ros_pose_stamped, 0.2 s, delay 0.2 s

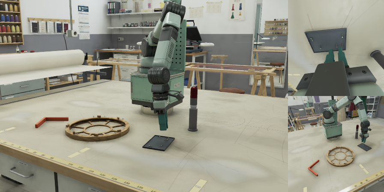R 409 267 67, -3 10 -99, -96 -26 0, 17. Camera 1460 827 465, -83 -52 -22, -53 85 0
pose: {position: {x: 0.4090, y: 0.2670, z: 0.0671}, orientation: {x: -0.793, y: 0.606, z: 0.044, w: 0.033}}
gripper: {position: 0.0171}

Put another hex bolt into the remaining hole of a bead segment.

pose: {position: {x: 0.4014, y: 0.2855, z: 0.0320}, orientation: {x: -0.797, y: 0.604, z: 0.000, w: -0.001}}
